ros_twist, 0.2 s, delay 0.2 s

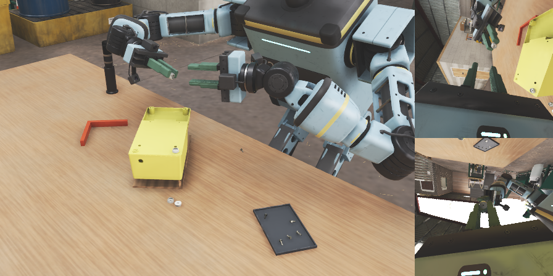R 536 -100 274, -2 98 -19, -94 -9 -34, 16. L 540 -3 296, 42 -90 -8, 0 9 -100, 28. Base. Camera 1160 668 656, -61 -61 -51, -71 70 0

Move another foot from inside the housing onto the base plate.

right_twist: {linear: {x: -0.001, y: 0.075, z: 0.028}, angular: {x: 0.47, y: 0.57, z: -0.02}}
right_gripper: {position: 0.011}
left_twist: {linear: {x: 0.000, y: 0.000, z: 0.000}, angular: {x: 0.00, y: 0.00, z: 0.00}}
left_gripper: {position: 0.028}
cmd_vel: {linear: {x: 0.000, y: 0.000}, angular: {z: 0.00}}
